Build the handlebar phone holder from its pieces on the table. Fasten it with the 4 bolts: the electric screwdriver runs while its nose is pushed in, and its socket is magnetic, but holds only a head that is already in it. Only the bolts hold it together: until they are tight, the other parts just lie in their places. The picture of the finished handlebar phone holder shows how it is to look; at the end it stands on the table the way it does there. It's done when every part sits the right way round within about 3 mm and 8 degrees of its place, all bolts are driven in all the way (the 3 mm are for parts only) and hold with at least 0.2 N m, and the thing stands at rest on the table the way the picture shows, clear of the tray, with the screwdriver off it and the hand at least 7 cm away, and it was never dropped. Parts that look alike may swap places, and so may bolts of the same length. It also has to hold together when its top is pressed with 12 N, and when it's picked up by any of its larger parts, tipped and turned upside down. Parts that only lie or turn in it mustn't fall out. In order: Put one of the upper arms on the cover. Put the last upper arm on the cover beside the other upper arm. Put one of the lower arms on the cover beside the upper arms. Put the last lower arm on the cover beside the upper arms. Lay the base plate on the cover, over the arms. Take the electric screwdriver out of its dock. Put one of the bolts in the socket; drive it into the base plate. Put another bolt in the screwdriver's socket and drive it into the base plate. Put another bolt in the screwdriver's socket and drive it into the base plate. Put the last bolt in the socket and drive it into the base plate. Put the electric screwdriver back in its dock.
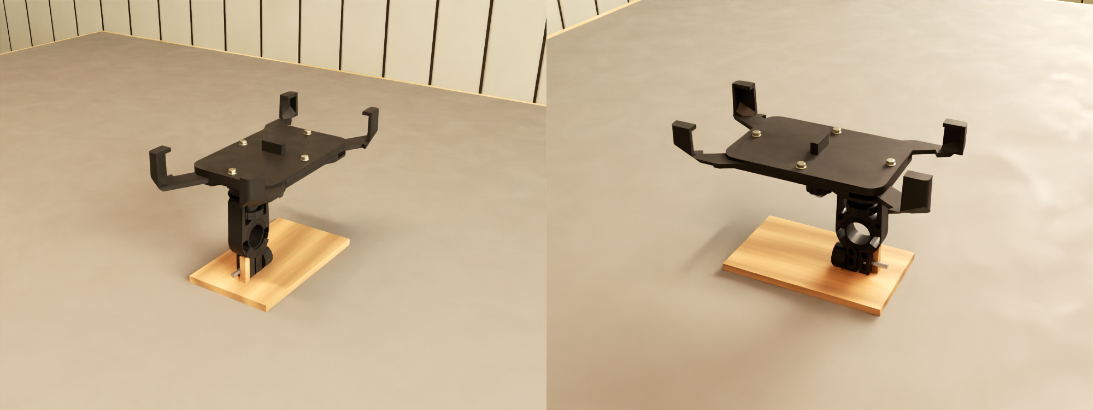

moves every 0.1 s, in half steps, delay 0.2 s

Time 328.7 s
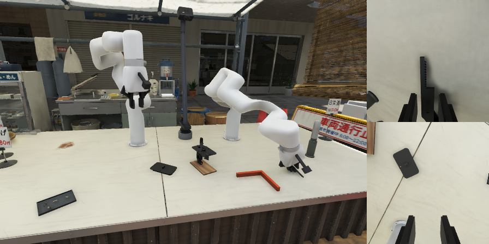C517 R446540444500600500424500435033e390489534 L633616448542584533412547492027e542525504

hold
hold
hold
hold
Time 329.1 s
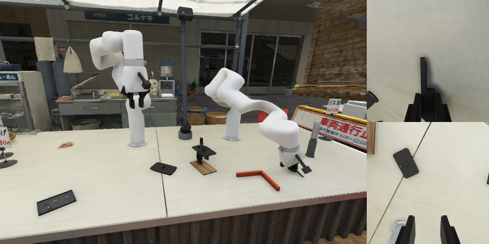C517 R446540444500600500424500435033e390489534 L633616448542584533412547492016e543525503

hold
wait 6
L500496500
L500490500
L500480500
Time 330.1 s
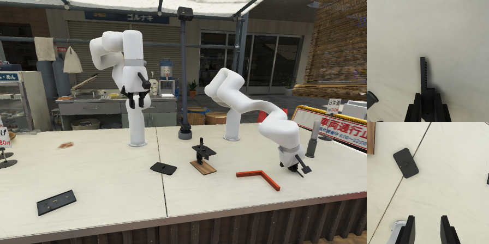C517 R446540444500600500424500435033e390489534 L633616448542584533412547492016e542525504

L502470501
L503460499
L502456501
L498460499e496490509
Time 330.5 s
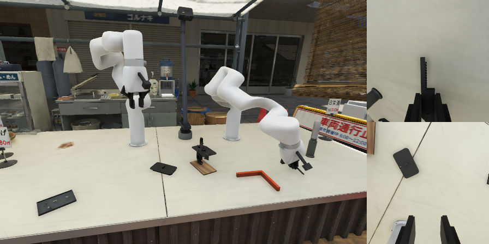C517 R446540444500600500424500435033e390489534 L633610448542584533412547492016e543522505

L498472499
L500484500
hold
hold
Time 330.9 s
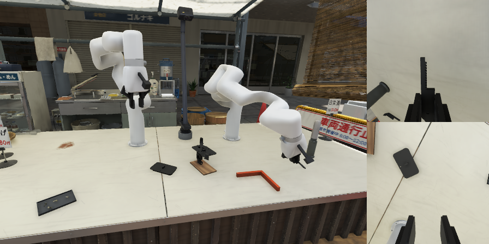C517 R446540444500600500424500435033e390489534 L633604449542584533412547492016e542520507

hold
hold
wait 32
L496498499499498502500
L490494498496498505500
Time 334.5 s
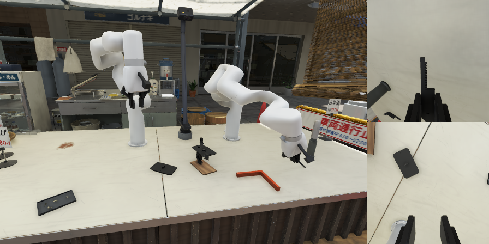C517 R446540444500600500424500435033e390489534 L633604448542584533412547492016e542520507

L477486498491494512500
L463478496487492521500
R503498499501502498500 L445468491483488528500
R509496499501508496500 L431460490480484535500
